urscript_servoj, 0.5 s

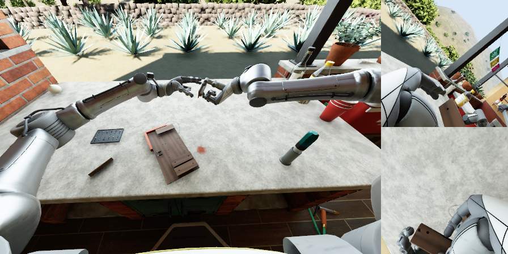R joints 85 72 -89 123 73 -18 -158, 669 -82 246, 49 87 5, 2 5 -100, 17, tips 16 28 123, 17 74 124, 7 49 67, -11 46 60. L joints 63 45 -53 94 135 -21 29, 681 -49 248, -36 -93 -6, -93 37 -1, 104, tips 9 10 133, 26 -111 135, 6 -112 136, -11 -44 71. Torso joints 606. Base. Camera 137 -4 545, 69 -3 -72, -4 -100 0
servoj([1.4907, 1.2520, -1.5602, 2.1499, 1.2770, -0.3075, -2.7490]) # right
rq_move(214) # right
set_thumb([0.016, 0.028, 0.123]) # right
set_index([0.017, 0.074, 0.124]) # right
set_middle([0.007, 0.049, 0.067]) # right
set_ring([-0.011, 0.046, 0.060]) # right
servoj([1.1025, 0.7821, -0.9297, 1.6392, 2.3618, -0.3660, 0.5072]) # left
rq_move(0) # left
set_thumb([0.009, 0.010, 0.133]) # left
set_index([0.026, -0.111, 0.135]) # left
set_middle([0.006, -0.112, 0.136]) # left
set_ring([-0.011, -0.044, 0.071]) # left
set_torso([0.606])
set_base([0.000, 0.000, 0.0000])

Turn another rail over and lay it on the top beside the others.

rq_move(251) # right
set_thumb([0.019, 0.042, 0.118]) # right
set_index([0.020, 0.058, 0.117]) # right
servoj([1.1450, 0.7787, -1.0086, 1.6814, 2.3433, -0.2665, 0.5594]) # left
set_thumb([0.008, 0.009, 0.133]) # left
set_index([0.026, -0.112, 0.135]) # left
set_ring([-0.011, -0.044, 0.072]) # left
set_base([0.000, 0.000, -0.0002])
